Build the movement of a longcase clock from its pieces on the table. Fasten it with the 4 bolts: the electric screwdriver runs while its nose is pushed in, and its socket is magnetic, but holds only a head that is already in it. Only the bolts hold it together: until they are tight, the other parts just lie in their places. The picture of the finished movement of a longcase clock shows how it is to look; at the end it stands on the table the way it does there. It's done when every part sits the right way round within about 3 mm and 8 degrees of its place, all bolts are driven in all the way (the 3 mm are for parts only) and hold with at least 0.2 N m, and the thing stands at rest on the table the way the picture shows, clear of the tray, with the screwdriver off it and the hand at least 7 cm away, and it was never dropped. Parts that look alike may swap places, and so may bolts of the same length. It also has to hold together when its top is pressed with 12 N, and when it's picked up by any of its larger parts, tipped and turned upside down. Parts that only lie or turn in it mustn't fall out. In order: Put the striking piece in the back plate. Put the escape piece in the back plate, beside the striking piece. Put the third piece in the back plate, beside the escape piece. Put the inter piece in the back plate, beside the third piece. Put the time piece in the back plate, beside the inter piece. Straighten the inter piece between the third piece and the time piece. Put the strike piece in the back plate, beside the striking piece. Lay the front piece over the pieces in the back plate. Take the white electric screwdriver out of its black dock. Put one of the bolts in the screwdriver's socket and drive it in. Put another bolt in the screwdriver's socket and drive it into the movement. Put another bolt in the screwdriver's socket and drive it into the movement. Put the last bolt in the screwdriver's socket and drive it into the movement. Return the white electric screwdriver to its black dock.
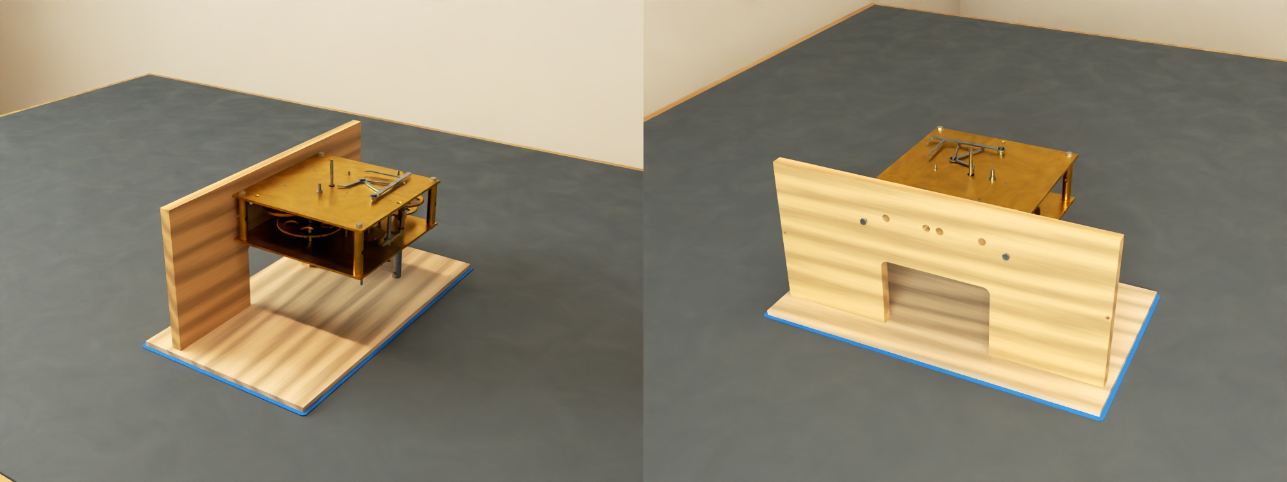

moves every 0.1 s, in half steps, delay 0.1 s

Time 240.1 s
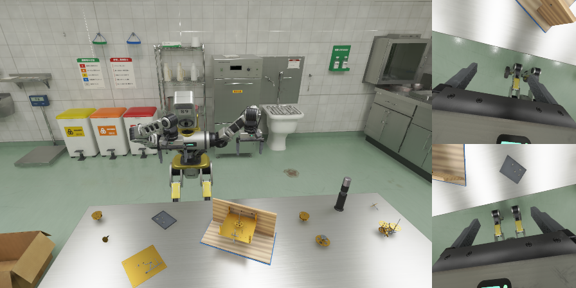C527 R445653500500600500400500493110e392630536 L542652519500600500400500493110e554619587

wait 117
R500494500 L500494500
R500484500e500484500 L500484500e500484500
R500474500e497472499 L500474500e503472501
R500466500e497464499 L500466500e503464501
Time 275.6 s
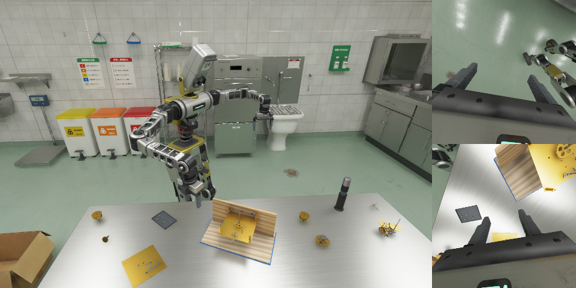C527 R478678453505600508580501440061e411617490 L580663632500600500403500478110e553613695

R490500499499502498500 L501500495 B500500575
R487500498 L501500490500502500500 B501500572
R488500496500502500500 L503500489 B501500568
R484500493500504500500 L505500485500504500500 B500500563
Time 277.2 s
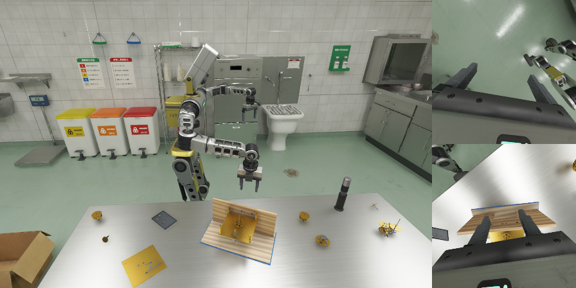C527 R538678476502600508597500475061e467614484 L564663680500600500418500442110e511615729

R495502496 L506502494 B521500500
L502502496 B527500500
B533500500
L502500499 B539500500
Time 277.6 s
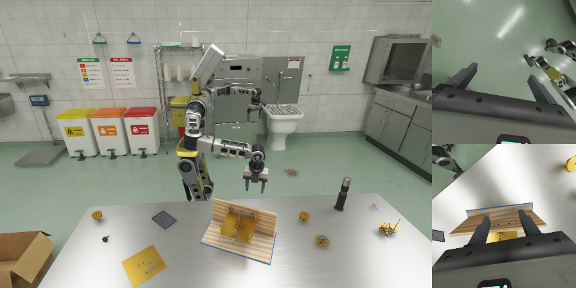C527 R547678474502600508597500474061e473614483 L575663678500600500418500443110e521615727

R500500500 B544500500
B548500500
B553500499
B558500499
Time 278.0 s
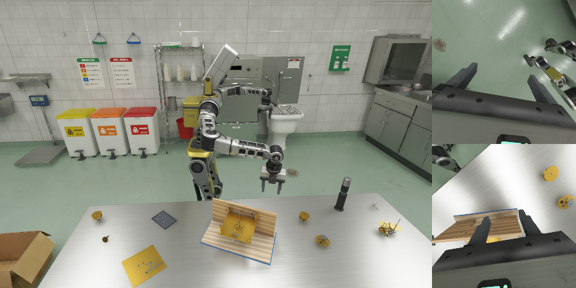C527 R567678472502600508597500474061e492614481 L595663676500600500418500443110e540615725

B561500500
B564500500
B566500500
B568500499
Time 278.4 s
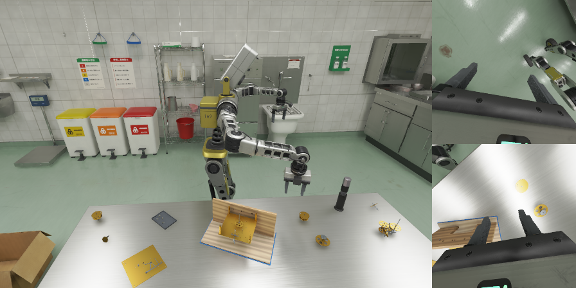C527 R594678470502600508597500474061e519614478 L623663673500600500418500443110e567615723

B570500499
B571500500
B571500500
B571500500
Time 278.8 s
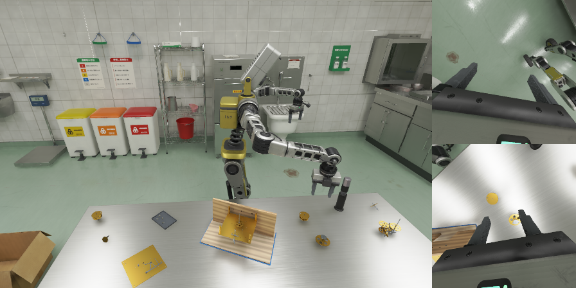C527 R626678466502600508597500474061e550614475 L654663670500600500418500443110e598615720

B570500499
B569500499
B567500500
R500500500 B564500500
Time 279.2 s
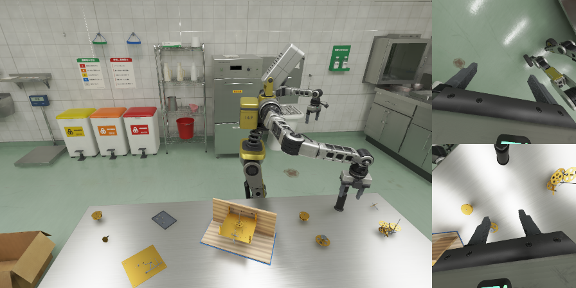C527 R656678463502600508597500474061e581614472 L686663667500600500418500443110e630615717

R500500500500502500500 B560500500
B557500499
B553500499
B548500500
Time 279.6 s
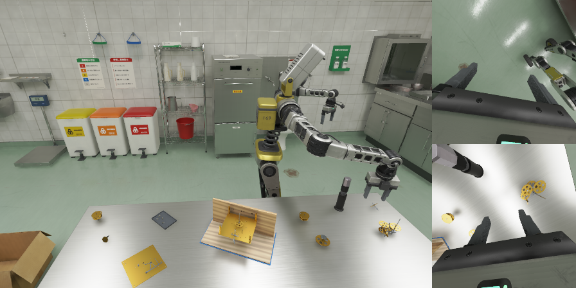C527 R683678461502600508596500473061e608614470 L712663664500600500418500443110e657615714

B543500500
B538500500
B532500500
B526500500
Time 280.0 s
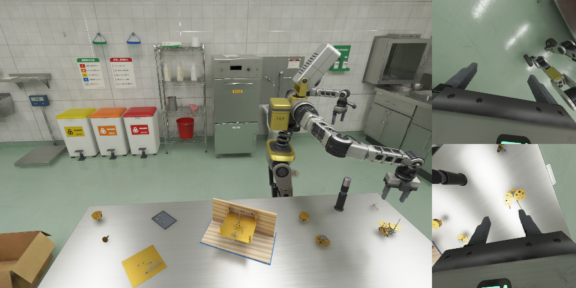C527 R701678459502600508596500473061e628614468 L731663662500600500418500443110e677615712

B520500500
B514500500
B508500500
hold
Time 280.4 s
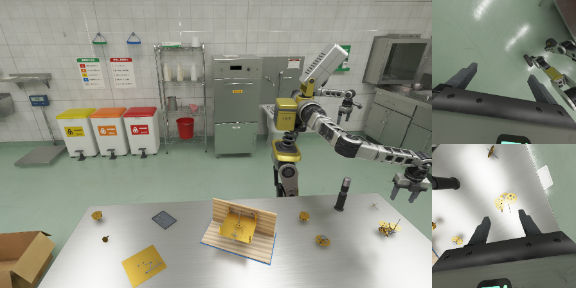C527 R709678458502600508596500473061e637614467 L739663661500600500418500443110e686615711

hold
hold
hold
hold
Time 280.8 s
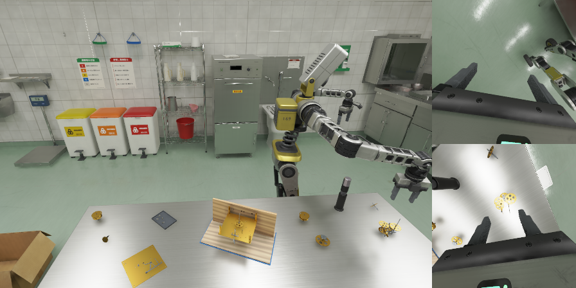C527 R709678458502600508596500473061e638614467 L739663661500600500418500443110e687615711

hold
hold
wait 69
R500510500
R499526498
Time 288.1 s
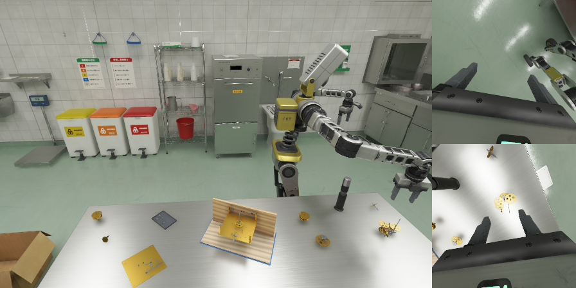C527 R709678458502600508596500473061e638614467 L739663661500600500418500443110e687615711

R500548496
R501566495
R500574496
R499576498
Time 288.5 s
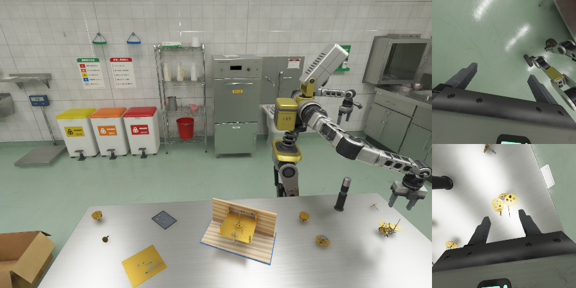C527 R709690457502600509596500473061e640616467 L739663661500600500418500443110e687615711

R499568498500500500500
R502558499
R500544500
R499532503
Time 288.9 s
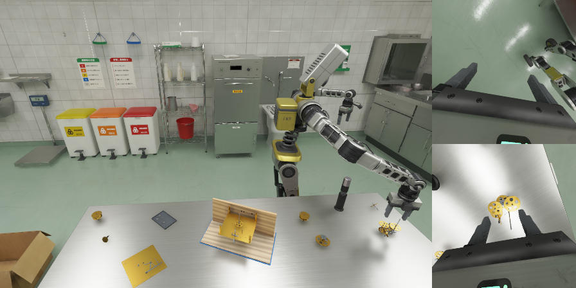C527 R709705457502600509596501473061e644621468 L739663661500600500418500443110e687615711

R499518503
hold
hold
hold
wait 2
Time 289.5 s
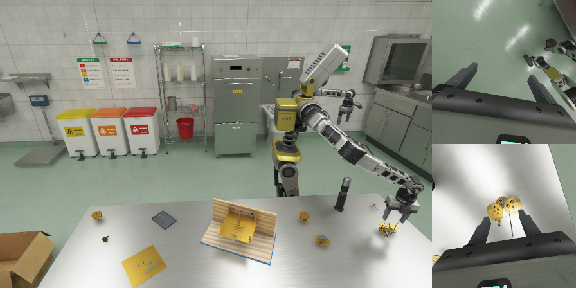C527 R709708457502600509596500473061e645622468 L739663661500600500418500443110e687615711

R500500500
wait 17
R500510500
R499526503502502499500
R500534504
R500530504
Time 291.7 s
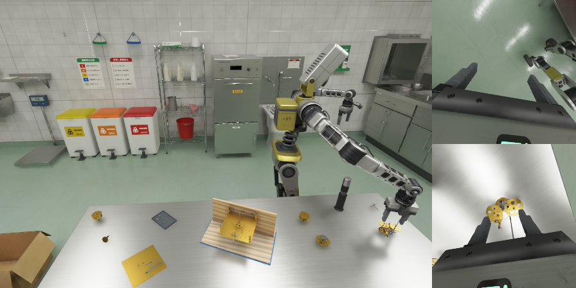C527 R709712458503600509596500472061e646623469 L739663661500600500418500443110e687615711

R502524503
R501520502
R500512500
hold
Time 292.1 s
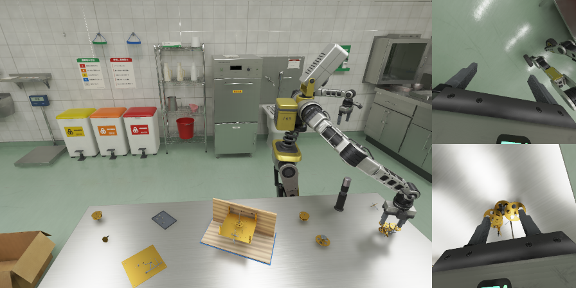C527 R709717458503600509596500472061e648626470 L739663661500600500418500443110e687615711

hold
R501500502500500500460
R500500500500500500460
R500500500500500500460
R498500501500500500490
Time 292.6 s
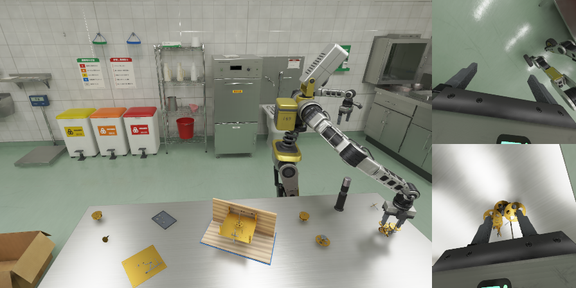C527 R710717458503600509596500472052e648626470 L739663661500600500418500443110e687615711

R498500501500500500490
R500500500500500500490
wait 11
R500492500
R498480501
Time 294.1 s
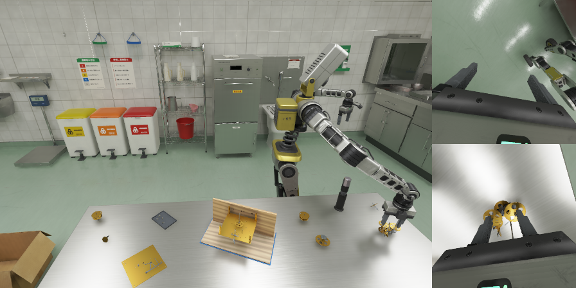C527 R709717458503600509596500472052e648626470 L739663661500600500418500443110e687615711

R500468500
R502458499
R502452499
R499452503
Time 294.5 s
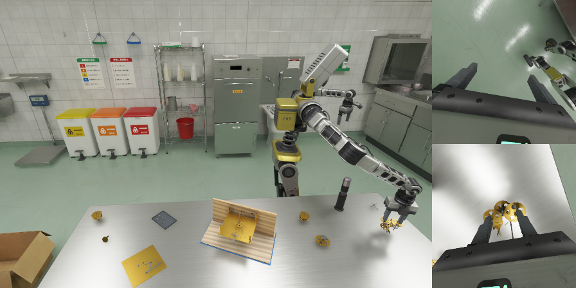C527 R710709458503600509596500472052e645623469 L739663661500600500418500443110e687615711

R498462501
R499476498
hold
hold
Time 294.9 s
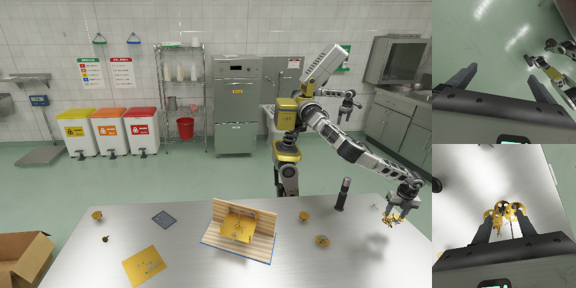C527 R709702458503600509596500472052e642620468 L739663661500600500418500443110e687615711

R501500502
hold
R500498500
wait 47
R502496508504500500500 L499500491496500500497
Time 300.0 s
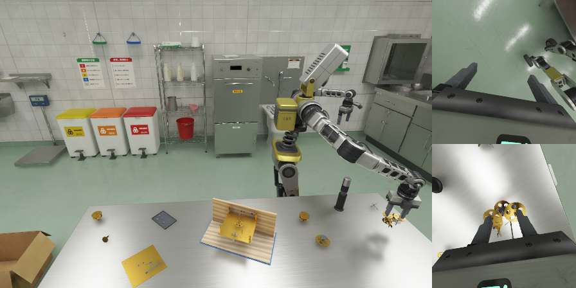C527 R709702458503600509596500472052e642620468 L739663661500600500418500443110e687615711

R507486526513502499500 L498498473489502502500
R514474546526506496500 L497494448480506502493
R519462563537508496500e504492500 L497492422471508506500
R522456575546510495500 L497490406464508506494
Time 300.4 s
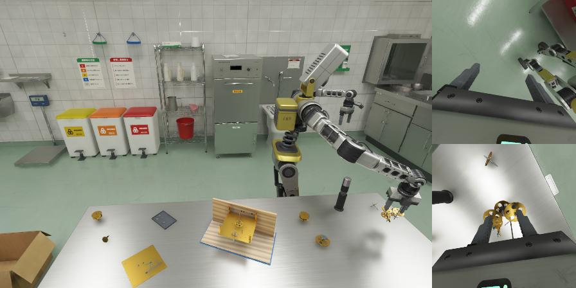C527 R712698466505597523595502469052e642620468 L738662653498599489416493446100e688616710

R525450581549510496500 L497490402459508506500
R525448583552508497500 L493490399458510504493
R526446582552508497500 L493490396458510504500
R525448581550508498500 L493490396457508503493e519522477
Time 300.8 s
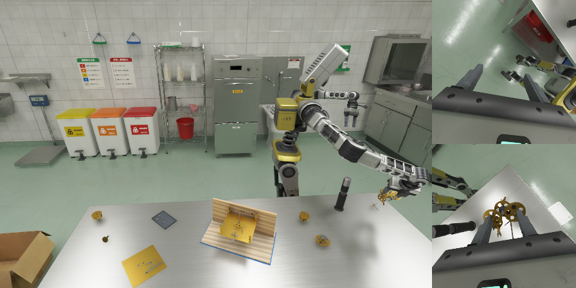C527 R717687484511581557593512466052e644620468 L737660631492591460413474457087e692619706

R524448579550508498500 L496488397459508502500
R524448579551508499500 L497488402459508502493
R522444578552506501500 L495486403456508501500
R522442578552504501500 L493484404456506501493
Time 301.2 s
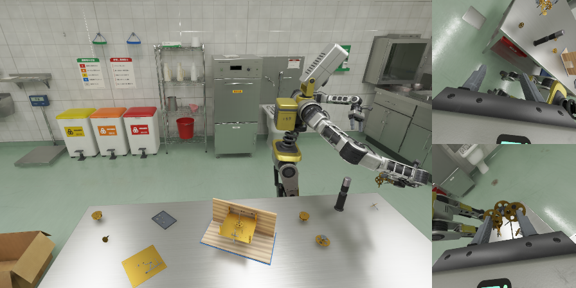C527 R722675501515554583591525467052e646623469 L736657608487574434412461473073e697626700

R523442577552504501500 L493482404458506500500
R523442577550502502500e514536512 L493482404458506500493e513542459
R522442575550502502500e510552517 L494484405458504500500
R519444570549500501500e507566524 L493486406460504499494
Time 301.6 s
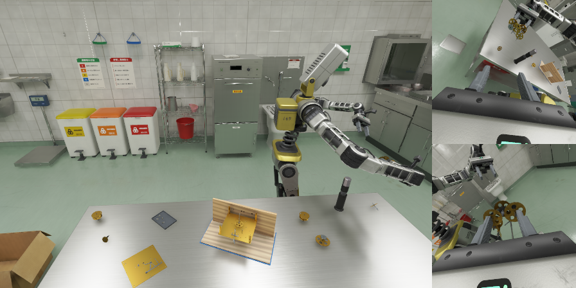C527 R728662519517518597590537477052e649629471 L735654586483549415411455491059e700635691

R519446563548500502500 L491486405461502498500
R517456551539500502500 L491488412467502499500
R512470535526500501500 L493494430476502498500
R507482519516500500500 L495498442483500499497
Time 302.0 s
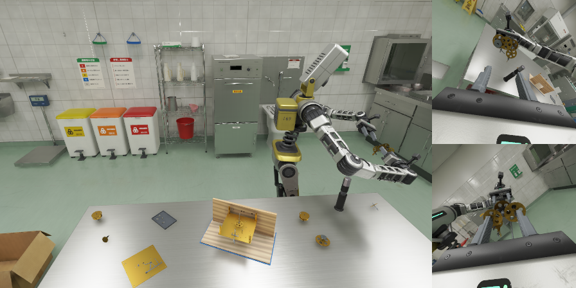C527 R731652531517487598589544490052e651643477 L733651566481525405411455506053e701647678

R503492510 L494500448
R501498502503500501500 L493502450496500500500e508504467
L490506452
L491508459
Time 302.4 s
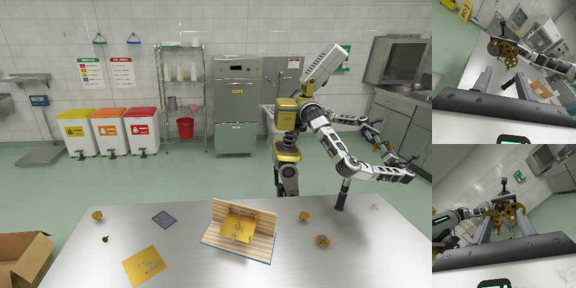C527 R732650533517482597589544493052e652646479 L731651555481518404411456509050e702651669

L492506467
L497506479
hold
L499500498
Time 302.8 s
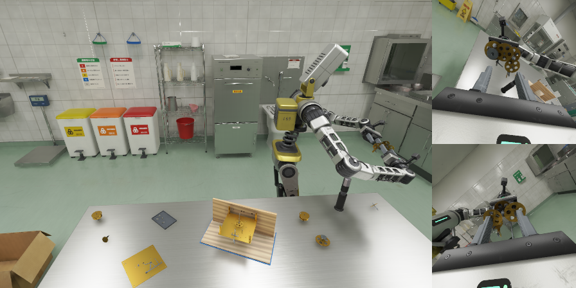C527 R732650533517482597589545493052e652647479 L730653548481519404411456509050e703651663

hold
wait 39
L499500498
L497502488
L494504478500498500500
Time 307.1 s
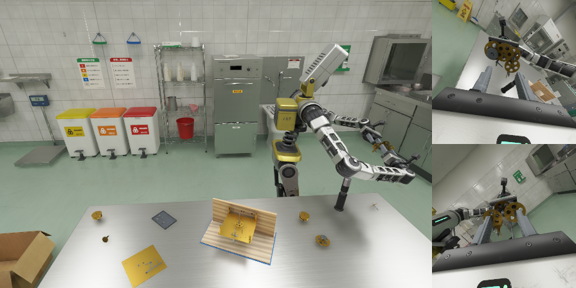C527 R732650533517482597589545493052e652647479 L730652548481519404411456509050e703651663

L494504475
L495504480
L497502483
L499502487
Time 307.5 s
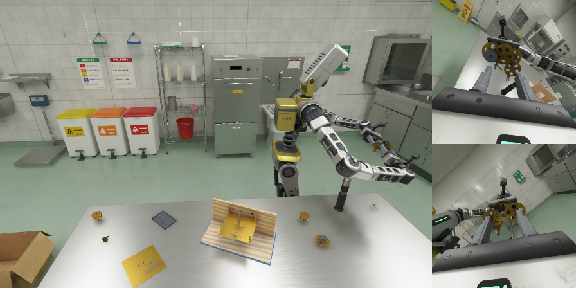C527 R732650533517482597589544493052e652647479 L729653543482519403411456508050e704652659

L500502488
L499502491
hold
hold
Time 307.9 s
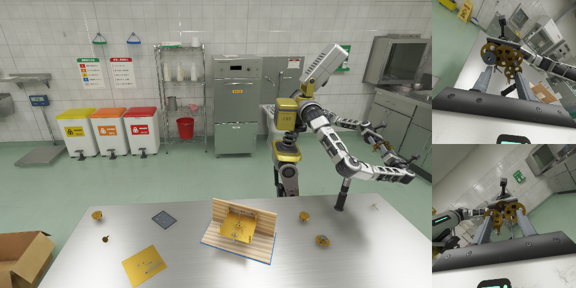C527 R732650533517482597589545493052e652647479 L729654541482519403411456508050e704652657

L500500500500500500460
L500500500500500500460
L500500500500500500490
L500500500500500500490
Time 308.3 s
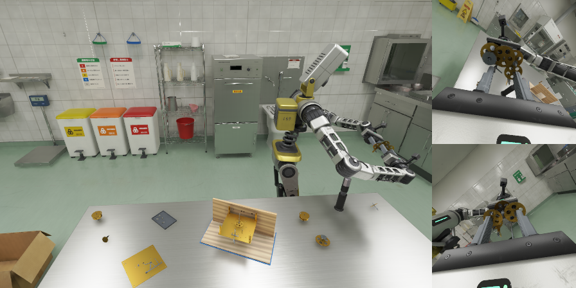C527 R732650533517482597589545493052e652647479 L729654541482519403411456508042e704652657

L500500500500500500490
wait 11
R498500501500500500514
R498500501500500500511
hold
hold
hold
hold
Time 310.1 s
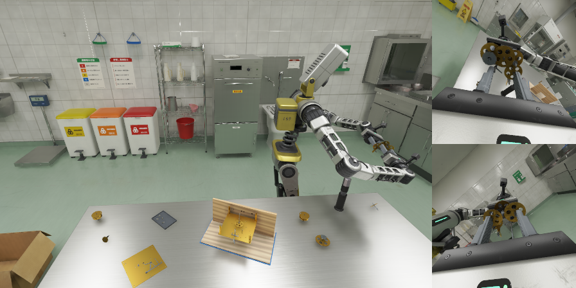C527 R732650533517482597589544493059e652646479 L728654541482519403411456508042e704652657

hold
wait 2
R499502491e499508505
R497504483
R496506474e496510505
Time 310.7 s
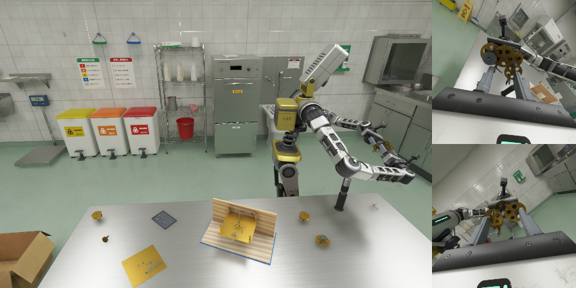C527 R732650532517482597589544493063e652647479 L729654541482519403411456508042e704652657

R495504465
R493508453e498514508
R491510438e501520513
R488512435e506518513
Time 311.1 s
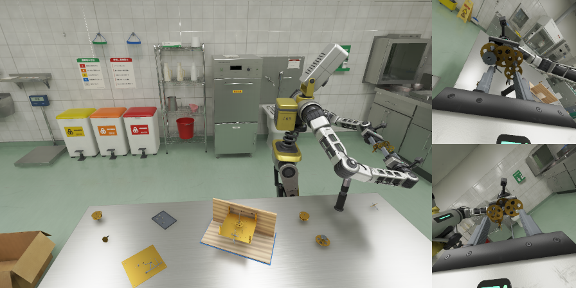C527 R731652524517482597589544493063e651649480 L729654541482519403411456508042e704652656

R491512438e510514513
R492510451
R493504469e509504506
R495500484
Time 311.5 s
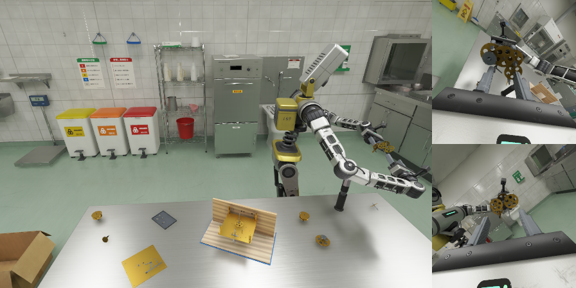C527 R728654511517482597589545493063e652652483 L729654540482519403411456508042e704652657

hold
hold
hold
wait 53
R501504502489500502500 L503500510505498509500
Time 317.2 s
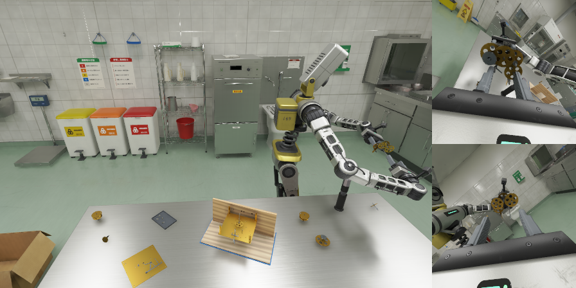C527 R728654509517482597589544493063e653652483 L729654541482519403411456508042e704652656

R500508507474500507500 L510498524514494520500
R497508511460500510500 L517496544523490535500e520456541
R496510509452500513500 L524496563532486549500
R497510507448500515500 L530496573535480554500
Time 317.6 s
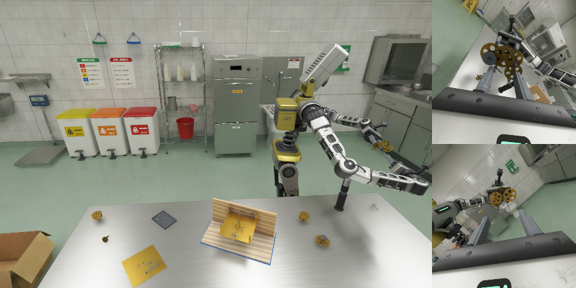C527 R728656511517500598587546485063e650648480 L731654546483526405418442499042e706647662

R498512508448502515500 L529494576536476555500
R497510507447502513500 L528494577538474554500
R495510503447502513500 L528496577538470554500e508434544
R495508503447502513500 L529496576537466553500
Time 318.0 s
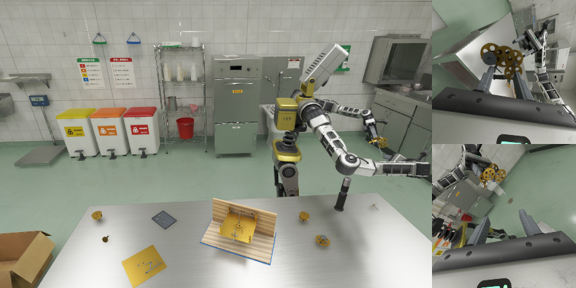C527 R727658512516540590582546465063e647639474 L737653563485545412451419467042e710633673

R495508503447502513500 L529496576535464551500
R495506503447502513500 L530496577536460548500
R494506501447504513500 L530496577537458546500
R496506500449504512500 L530496577535456542500e495448522
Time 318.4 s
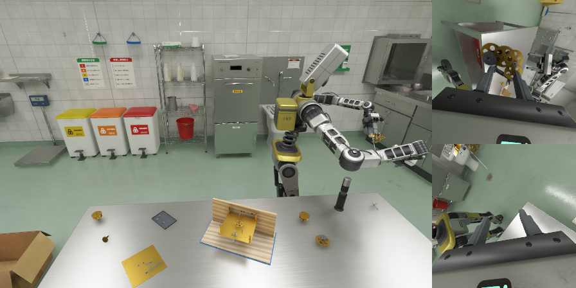C527 R726660513511574566577536447063e649632472 L744652580487563423497423437042e710621681

R495504499449504512500 L530498577534452540500
R495502499448504510500 L530496577533450539500
R495502499446504511500 L529496576533448536500
R496500498452504510500 L530492577534446533500
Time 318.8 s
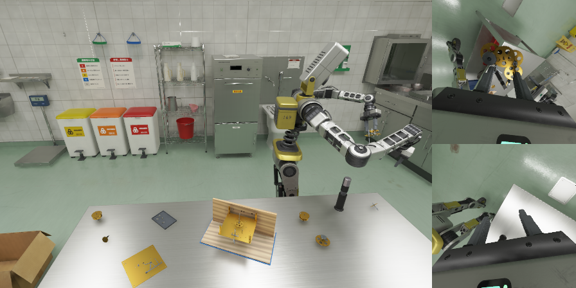C527 R725661513505595531572518433063e656628474 L750651597490578438544448427042e708611686

R496500498462504507500e539490511 L530492580532444530500e492458510
R496500498474502504500 L530492580532442525500
R496498498488500503500 L529488578532440523500
R500498500 L530488577531438521500
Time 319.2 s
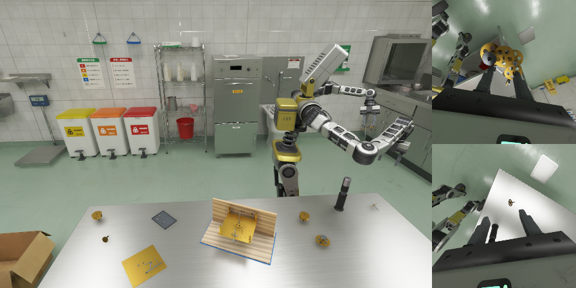C527 R724661512500600502570501428063e664627476 L757650615493589455581479446042e707602688

L530492577530436519500
L530492577530436515500
L529490576530436510500e496470493
L528490574527436507500
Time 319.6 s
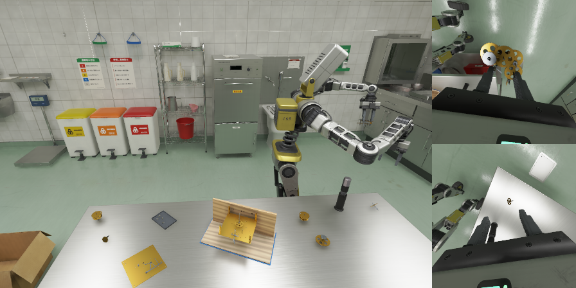C527 R724661512499600500570501429063e665627477 L764647633497597475599500489042e706596687

L525488572525438503500
L520490560522448501500
L515494545516462500500
L510498524509478499500
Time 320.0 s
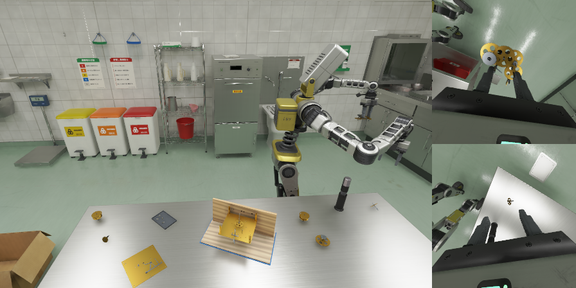C527 R724661512499600500570501429063e665627477 L769645648501600493594501535042e705592686

L505498509504492500500
hold
hold
hold
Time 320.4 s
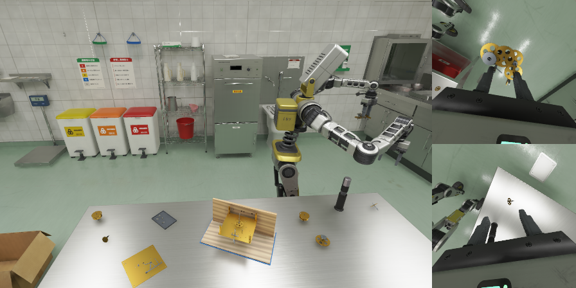C527 R724661512499600500570501429063e665627477 L771645651502600498590499544042e706591685

hold
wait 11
B496500499
R497500499 L499500498 B489500498
R495498499500502500500 L498498497 B482500497
